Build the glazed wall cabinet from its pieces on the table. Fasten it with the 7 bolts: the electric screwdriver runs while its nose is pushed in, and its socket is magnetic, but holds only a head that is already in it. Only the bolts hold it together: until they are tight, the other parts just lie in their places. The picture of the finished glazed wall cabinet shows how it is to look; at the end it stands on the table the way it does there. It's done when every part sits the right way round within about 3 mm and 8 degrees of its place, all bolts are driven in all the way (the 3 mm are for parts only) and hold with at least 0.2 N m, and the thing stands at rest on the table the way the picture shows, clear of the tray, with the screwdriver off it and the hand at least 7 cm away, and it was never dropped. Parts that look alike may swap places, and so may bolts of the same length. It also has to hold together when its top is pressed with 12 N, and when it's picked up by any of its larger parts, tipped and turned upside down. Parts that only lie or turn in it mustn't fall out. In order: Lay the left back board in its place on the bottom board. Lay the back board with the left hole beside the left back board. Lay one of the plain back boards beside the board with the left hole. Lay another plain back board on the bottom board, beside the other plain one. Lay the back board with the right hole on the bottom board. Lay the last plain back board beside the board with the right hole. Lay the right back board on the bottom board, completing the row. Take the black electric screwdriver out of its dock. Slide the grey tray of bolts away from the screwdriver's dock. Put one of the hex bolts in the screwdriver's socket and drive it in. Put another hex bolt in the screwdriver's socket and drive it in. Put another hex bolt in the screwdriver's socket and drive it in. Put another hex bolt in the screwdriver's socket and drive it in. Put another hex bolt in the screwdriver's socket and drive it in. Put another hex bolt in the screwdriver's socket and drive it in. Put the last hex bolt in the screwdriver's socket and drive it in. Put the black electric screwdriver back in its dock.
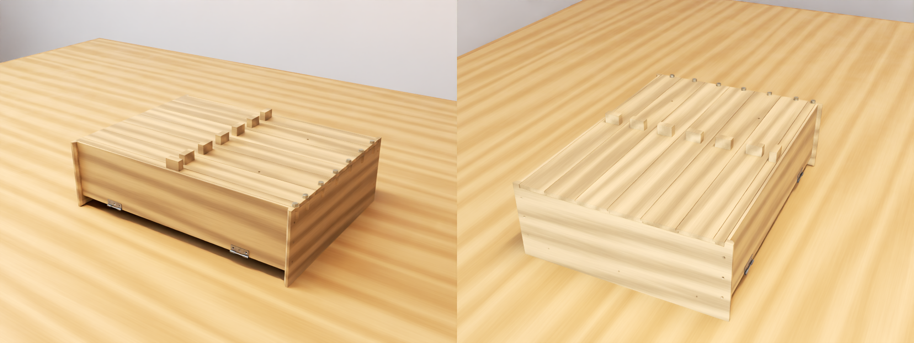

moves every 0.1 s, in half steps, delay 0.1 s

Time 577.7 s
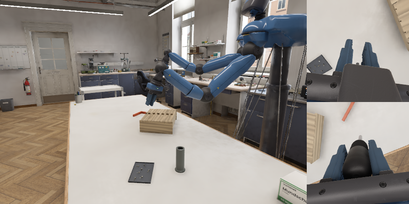C513 R514541669469595499482495598038e601521647 L490568520467594500576527559020e579554520

L502520458506478505496
L500532436507466507500
L499540422509460507490
L502544416511456507500
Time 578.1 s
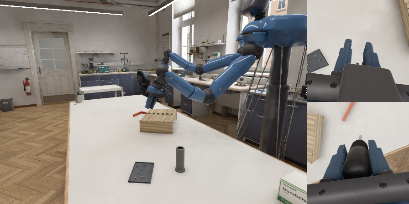C513 R514541669469595499482495598038e601521647 L490574510464593497562526574022e583557515

L504544416511454509496
L502544418509456509500
L500542418509456509500
L500542418509454509500
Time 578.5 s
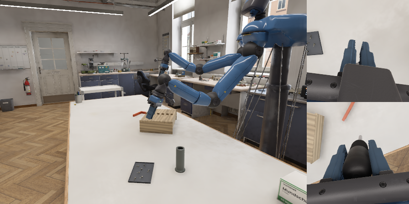C513 R514541669469595499482495598038e601521647 L490584491460591492532522592011e587560509

L502542416511454509497
L504542418511456509506
L504542416509456507500
L506542414509456507500
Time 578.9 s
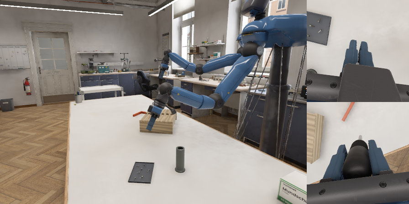C513 R514541669469595499482495598038e601521647 L490594473458590485497515599006e589560503

L506540414509456509500
L506542414509454509500
L506544416509456509493
L505546422509458509500
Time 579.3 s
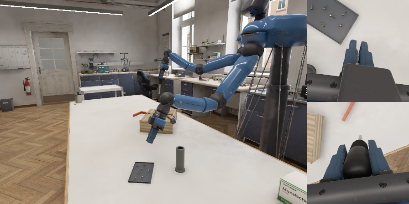C513 R514541669469595499482495598038e601521647 L491603454460589478463507593007e588558497

L504542436507466507500
L503536464506480503500
L501526486
L500512496
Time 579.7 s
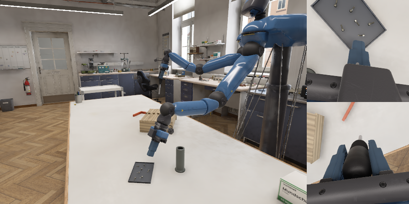C513 R514541669469595499482495598038e601521647 L492613443462589474444500583000e586555493

L500502500498500502500
hold
L502498500500500500500
hold
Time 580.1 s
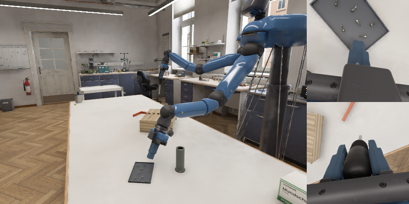C513 R514541669469595499482495598038e601521647 L491614443461588473444500583000e586555493

hold
hold
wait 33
L500502500
L498512500
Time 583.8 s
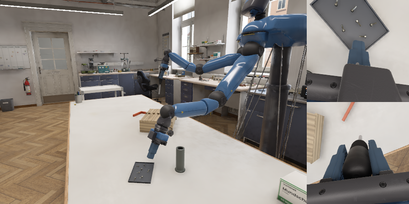C513 R514541669469595499482495598038e601521647 L491614443461588474444500583000e586555493

L496524498
L494528499
L496526502500502500500
L498522502
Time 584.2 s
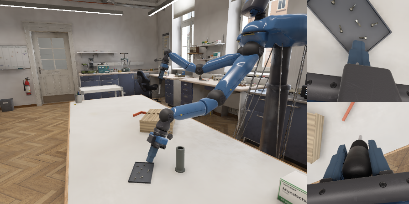C513 R514541669469595499482495598038e601521647 L490620443462589474445501583000e584552492

L500518500
L502516500
L502514500
L502514500
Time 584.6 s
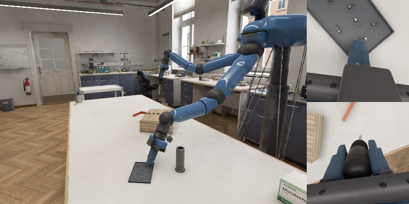C513 R514541669469595499482495598038e601521647 L490622443461588474445500584000e583551491

hold
hold
hold
hold
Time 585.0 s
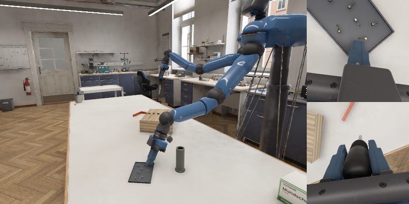C513 R514541669469595499482495598038e601521647 L490622443461588474445501584000e583551491

hold
L503514506
L507512515
L511512527
L516510540
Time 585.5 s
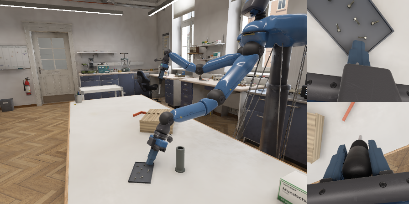C513 R514541668469595499482495598038e600521647 L490622444460588473445501583000e585554493

L521510550
L524512561
L528514567
L534514569
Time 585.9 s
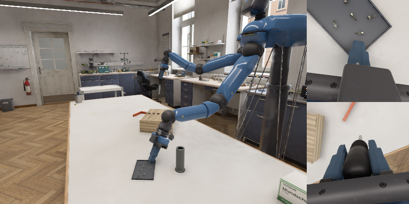C513 R514541668469595499482495598038e600521647 L494621453460587471444501583000e591561499

L539518574
L541522574
L545520573
L552518569
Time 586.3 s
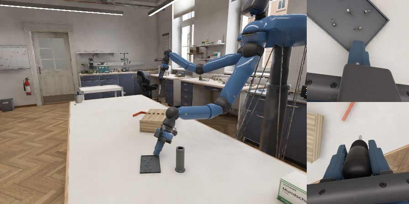C513 R514541669469595499482495598038e601521647 L501621467459587472445501583000e601569507

L558518564
L563516560
L569518557
L573520557
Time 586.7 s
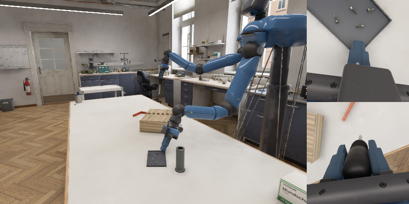C513 R514541669469595499482495598038e601521647 L512621478459587472445501583000e613575513

L575520555
L577520554
L579518552
L580516550
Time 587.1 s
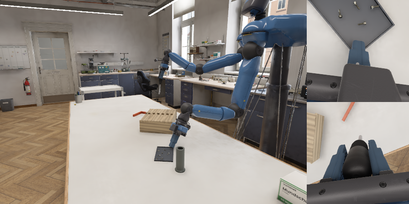C513 R514541669469595499482495598038e601521647 L525621487459587472445500584000e628579517

L578516550
L575516551
L571510551
L568504549
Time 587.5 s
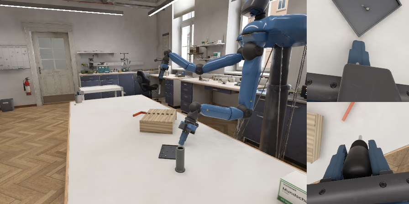C513 R514541669469595499482495598038e601521647 L540623497460587473445501584000e643581520

L566504544
L566504542
L568504545
L568502547
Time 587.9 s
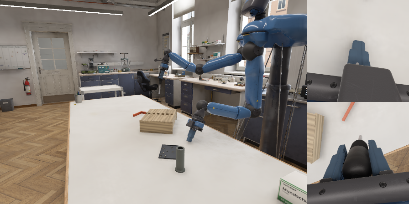C513 R514541669469595499482495598038e601521647 L553623507460588473445501583000e656580520

L570502549
L570502547
L566502542
L562502542
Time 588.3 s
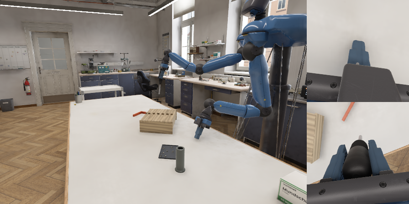C513 R514541669469595499482495598038e601521647 L568623516460588473445501583000e669577515

L560502540
L562500540
L564500542
L562500544
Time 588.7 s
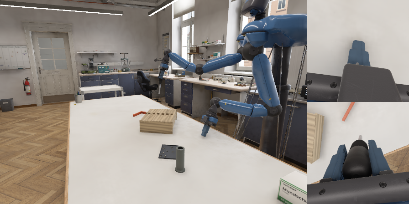C513 R514541669469595499482495598038e601521647 L581623525461588473445501583000e675574504

L557500540
L551500535
L545502530
L540500528
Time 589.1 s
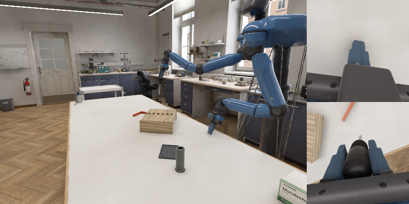C513 R514541669469595499482495598038e601521647 L592623533461588473445501583000e672571492

L536500524
L532498521
L526498519
L519500514
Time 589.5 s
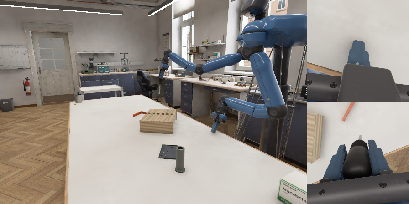C513 R514541669469595499482495598038e601521647 L599622538461588473445501583000e666571486

L511500507
hold
hold
hold
hold
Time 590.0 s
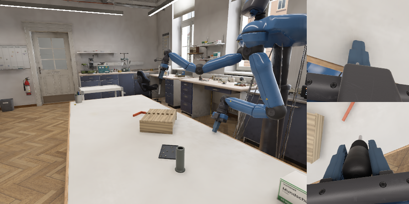C513 R514541669469595499482495598038e601521647 L600623538461588474445501583000e664571485

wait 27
L502496500
L502482500
L502466500
L502452500
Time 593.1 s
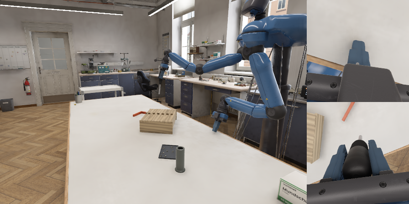C513 R514541669469595499482495598038e601521647 L601620539461588474445501584000e664571485

L502446500
L500452498
L500464496
L500480498
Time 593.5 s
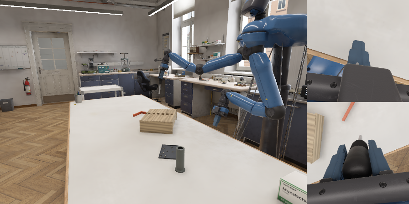C513 R514541669469595499482495598038e601521647 L601609538461588474445501584000e664572486

hold
hold
hold
hold
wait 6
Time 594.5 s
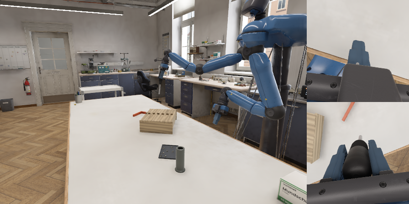C513 R514541669469595499482495598038e601521647 L601608538461588474445501583000e664572486

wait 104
B502498507
B505493521
B509488537
B513485551
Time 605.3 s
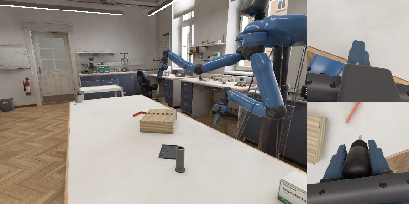C513 R507541661469595497476495597038e595521646 L602608536463588471440501580000e668572489

B516482561
B517480565
B517481564
B515483559
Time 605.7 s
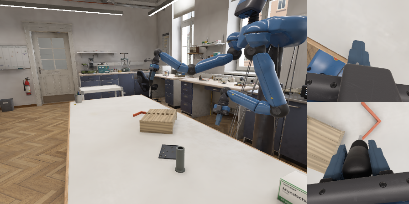C513 R487541637470595491458495591038e576521638 L603608532469588465426501567000e678572498

B512486549
B508490534
L502498498 B504495517
B502496510
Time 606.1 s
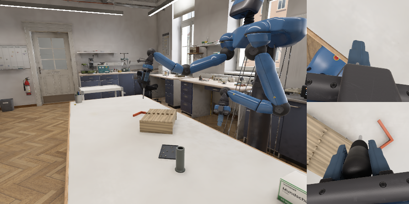C513 R478541621472595488449495586038e567521631 L605608529473588462419501559000e683572503

B502493519
B505487536
B507481550
B509477559
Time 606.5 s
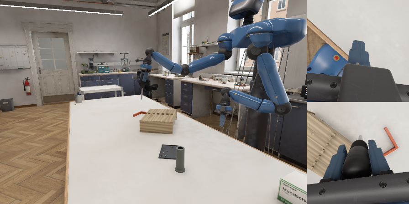C513 R474541606472595485440495580038e561521626 L609608528477588459414501550000e689572510

B509475565
B509476565
B508478559
B507482548
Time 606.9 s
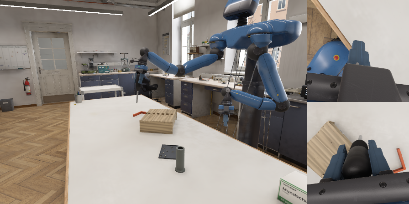C513 R468541579476595480426495567038e550521614 L616608528485588455406501533000e698572525

B505487535
B502494518
B500496511
B500492519
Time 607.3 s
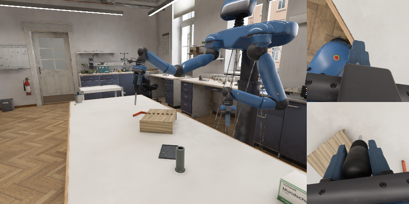C513 R467541568478595479422495562038e546521609 L619608527489588455403501526000e701572531

B500485536
B500479550
B500474559
B501472564
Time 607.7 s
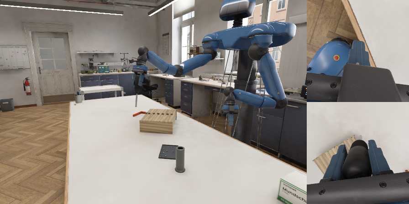C513 R471541548481595476414495550038e543521600 L626608530495588453401501512000e707572545

B501473563
B501476557
B500481546
B500487532
